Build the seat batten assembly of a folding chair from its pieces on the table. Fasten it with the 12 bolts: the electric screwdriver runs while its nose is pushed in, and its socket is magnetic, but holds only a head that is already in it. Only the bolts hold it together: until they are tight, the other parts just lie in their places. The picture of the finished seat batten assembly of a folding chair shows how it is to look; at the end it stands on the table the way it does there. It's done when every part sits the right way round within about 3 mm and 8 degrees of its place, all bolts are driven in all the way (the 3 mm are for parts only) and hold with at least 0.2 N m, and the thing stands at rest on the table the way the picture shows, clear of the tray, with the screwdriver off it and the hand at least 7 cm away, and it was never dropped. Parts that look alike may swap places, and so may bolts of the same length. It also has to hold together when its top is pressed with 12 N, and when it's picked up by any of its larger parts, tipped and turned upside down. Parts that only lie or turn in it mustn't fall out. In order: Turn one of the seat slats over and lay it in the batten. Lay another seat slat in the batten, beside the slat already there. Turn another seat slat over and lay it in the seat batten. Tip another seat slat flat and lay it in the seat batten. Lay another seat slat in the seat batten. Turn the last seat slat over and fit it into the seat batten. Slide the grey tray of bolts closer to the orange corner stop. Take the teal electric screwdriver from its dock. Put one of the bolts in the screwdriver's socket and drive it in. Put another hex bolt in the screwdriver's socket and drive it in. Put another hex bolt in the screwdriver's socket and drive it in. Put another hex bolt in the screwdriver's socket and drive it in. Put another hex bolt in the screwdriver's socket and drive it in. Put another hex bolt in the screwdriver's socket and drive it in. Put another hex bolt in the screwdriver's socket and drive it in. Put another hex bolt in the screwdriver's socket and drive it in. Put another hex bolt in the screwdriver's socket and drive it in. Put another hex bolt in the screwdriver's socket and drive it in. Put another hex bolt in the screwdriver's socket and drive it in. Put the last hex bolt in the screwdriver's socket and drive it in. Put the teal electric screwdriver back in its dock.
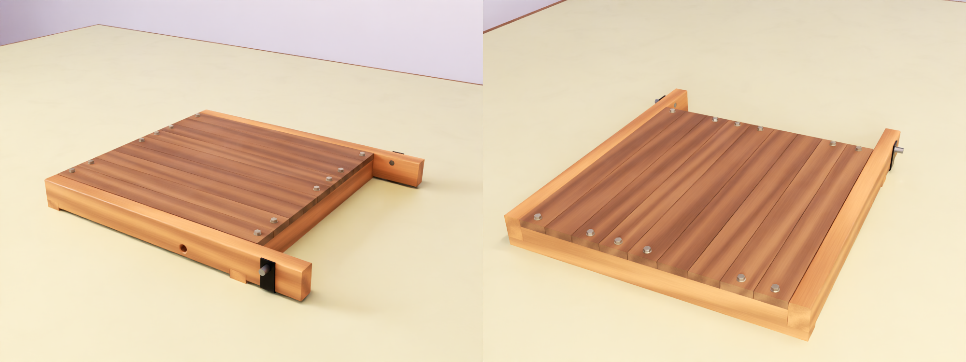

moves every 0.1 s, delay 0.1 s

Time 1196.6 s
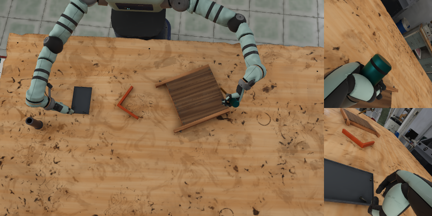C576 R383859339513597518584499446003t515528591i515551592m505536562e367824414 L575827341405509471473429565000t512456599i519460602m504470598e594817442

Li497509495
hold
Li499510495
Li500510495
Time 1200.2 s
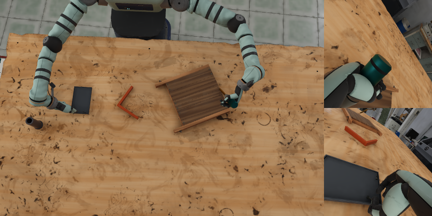C576 R385866342513597518584499446003t515528591i515551592m505536562e364830418 L573829340405509471473429565000t512455598i519460602m504470597e594818442

R500506502 L496501505
R502503500 L498501505
R505501499 L499501504m499503498
R506501498 L499501503
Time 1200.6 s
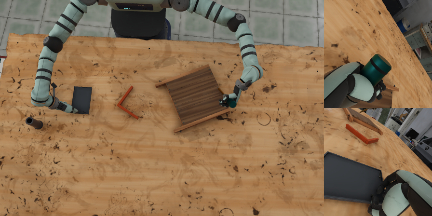C576 R386867342513597518584499446003t515528590i515551592m505536562e365830417 L572830341405510471473429565000t512455598i519460602m504470597e595819443

R506501498 L499500502
R505498498
R504496499
R501489499
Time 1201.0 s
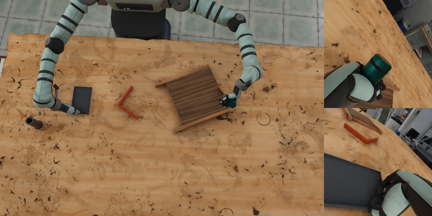C576 R388868340513597519584499446003t515528590i515551592m505536562e367830416 L572830341405510471473428564000t513455598i519460602m504470597e595819443

R498482498 L499499503
R495479496
R494480494
R496487497
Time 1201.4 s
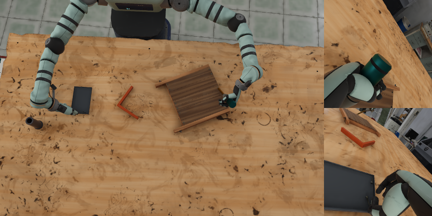C576 R386860337513597519584499446003t515528590i515551592m505536562e370824412 L572830342405510471473429565000t513455598i519460602m504470597e595819443

hold
hold
L499498502
hold
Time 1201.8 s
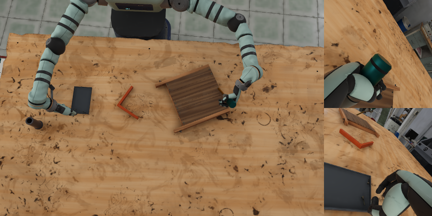C576 R386859337513597519584499446003t515528590i515551592m505536562e371823412 L572830341405510471473429565000t513455598i519460602m504470597e595818443

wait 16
Lt505490495
Li498507497
hold
Li498508496
hold
Li499509496
Li499509496m500502499
Lt506489495
Li498508496
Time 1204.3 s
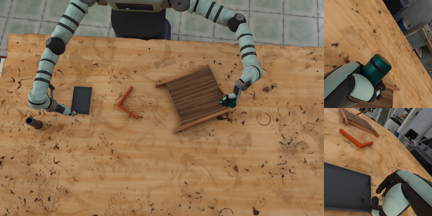C576 R386859337513597518584499446003t515528590i515551592m505536562e371823412 L572830341405510471473429565000t513456599i519460602m504470597e595819443

Li498507497
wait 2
Li496506497
hold
Lt504490495i497507496
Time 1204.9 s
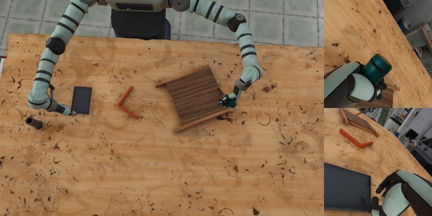C576 R386859337513597518584499446003t515528590i515551592m505536562e371823412 L572830341405510471473428564000t513455598i519459602m504470597e595818443

Li498509495
hold
Li497507497
hold
Lt504491496
Li497509496
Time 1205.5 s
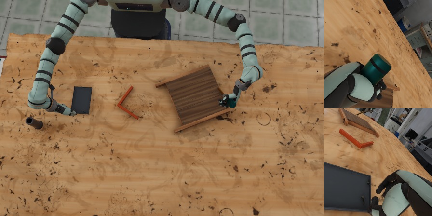C576 R386859337513597518584499446003t515528590i515551592m505536562e371823412 L572830341405510471473429565000t513455598i519459602m504470597e595819443

L500496501
L500493499t506490495i499510495
L501491497t508489494i500511494
L501491496t508488494m500501500
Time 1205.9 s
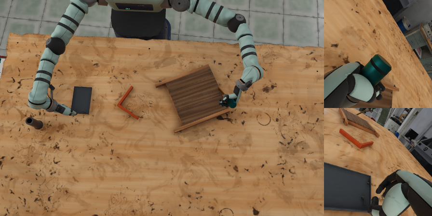C576 R386859337513597518584499446003t515528590i515551592m505536562e371823412 L573828340405510471473428565000t511456599i517461602m504470597e594818442

L500493498i500509495
Lt506489495i499507497
hold
hold
